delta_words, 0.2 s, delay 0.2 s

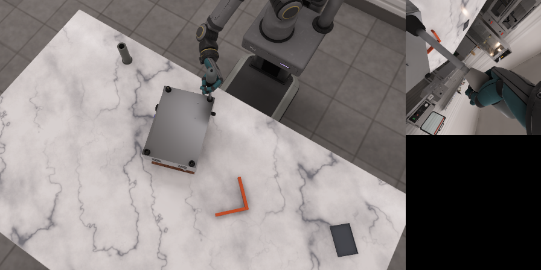R 7 1010 491, -53 9 -84, 84 -5 -54, 0, tips 11 38 100, 18 36 101, 3 25 94. Base. Camera 2072, 0 95 32, 100 0 0

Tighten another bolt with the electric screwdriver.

R left 1 up 2 away 1 tipnear 1 cw 1t504512496i496486491m499497497
